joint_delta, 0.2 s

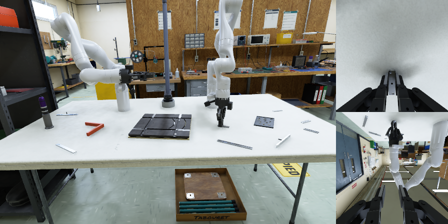R joints -35 49 -40 120 -72 65 156, 430 -73 302, -1 100 -1, -100 -1 0, 30. L joints -2 36 -9 124 14 21 99, 413 300 25, 1 0 -100, -89 46 -1, 13. Camera 1373 41 430, -94 -3 -33, -2 100 -4

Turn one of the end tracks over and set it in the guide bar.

R515506492507475484518499 L501502501500500499500495
